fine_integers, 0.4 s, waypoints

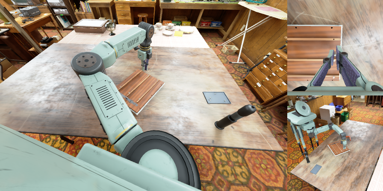R 782 209 840, 2 5 -100, 95 -33 0, 6. Base. Head 19 53. Camera 226 24 1287, 56 19 -80, 32 -95 0
78195,20905,83992,-25364,-18081,-686,581,0,0,0,3258,9320

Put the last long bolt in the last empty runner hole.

79023,24786,82659,-26073,-18599,1385,19,1,-2,0,3257,9320
